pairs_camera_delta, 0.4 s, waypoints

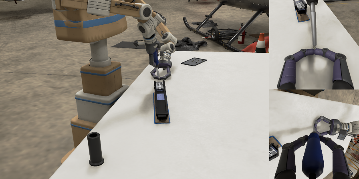R 105 -142 1521, 21 62 75, 26 -78 57, 26, tips 0 -22 146, 0 20 146. L 134 -54 1620, -26 78 -57, -94 -7 33, 0, tips 0 7 129, 0 -6 130. Base. Camera 558, -6 -93 -37

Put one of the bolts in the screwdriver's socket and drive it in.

R: position x=+0 y=+3 z=+3 rotation rx=+0.0 ry=+0.0 rz=-0.1 grip=-15 thumb thumb_x=+0 thumb_y=+16 thumb_z=-5 index index_x=+0 index_y=-23 index_z=-10 | L: position x=+0 y=+0 z=+0 grip=+1 thumb thumb_x=+0 thumb_y=-13 thumb_z=-9 index index_x=+0 index_y=+24 index_z=-22
